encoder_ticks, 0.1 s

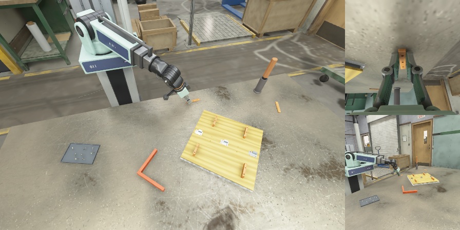R joints -39 78 26 25 25 -63 -63, 431 423 23, -3 46 -89, -100 -7 0, 12. Torso joints 605. Base. Camera 1029 168 670, -61 16 -77, 26 96 -1
1604,2932,26,25,2334,1330,1328,12,605,0,0,2048

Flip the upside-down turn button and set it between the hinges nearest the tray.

1581,2968,27,26,2268,1307,1364,10,605,0,0,2048
